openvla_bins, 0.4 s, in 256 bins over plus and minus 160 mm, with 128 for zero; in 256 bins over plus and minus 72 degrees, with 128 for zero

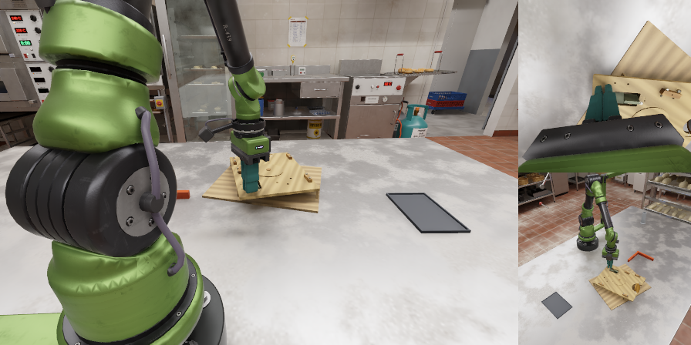R -20 31 554, 1 91 42, -46 -37 81, 5. Camera 314, -1 -90 -43

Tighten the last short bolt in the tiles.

127 127 129 128 145 136 14
